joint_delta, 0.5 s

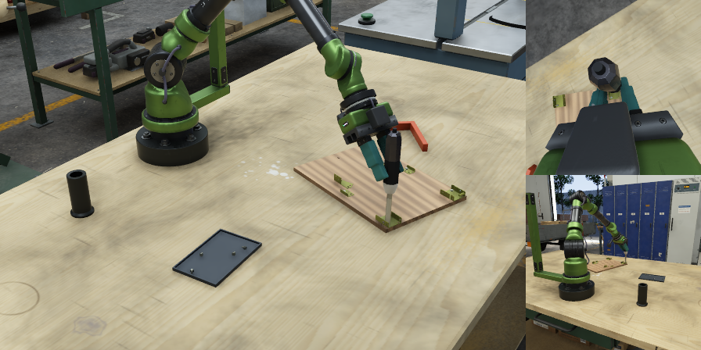R joints -35 37 -41 100 16 16 7, 568 -15 885, 61 -23 -76, -35 -94 0, 28. Camera 1064 -1059 1503, -53 70 -48, 80 59 -2

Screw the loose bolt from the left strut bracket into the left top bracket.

R457529456483480529517472
